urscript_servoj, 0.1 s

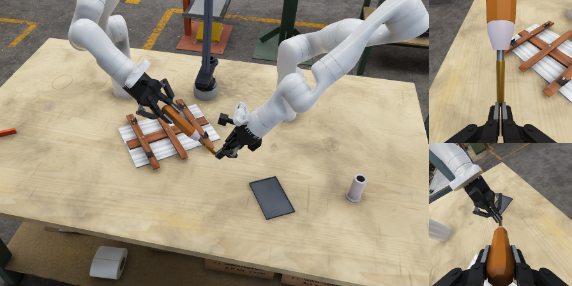R joints 43 21 35 111 -68 63 90, 435 -3 263, 3 70 -71, 88 -35 -32, 31. L joints -46 52 -68 122 25 23 61, 438 157 134, 9 -62 -78, -100 -5 -8, 2. Camera 1254 307 1014, -69 -15 -71, -21 98 0
servoj([0.7501, 0.3742, 0.6129, 1.9379, -1.1829, 1.0958, 1.5792]) # right
rq_move(164) # right
servoj([-0.8108, 0.9053, -1.1922, 2.1231, 0.4384, 0.4055, 1.0619]) # left
rq_move(249) # left

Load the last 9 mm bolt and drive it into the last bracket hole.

servoj([0.7407, 0.3744, 0.6117, 1.9380, -1.1878, 1.1074, 1.5880]) # right
rq_move(255) # right
servoj([-0.8082, 0.9052, -1.1912, 2.1233, 0.4384, 0.4027, 1.0612]) # left
rq_move(204) # left
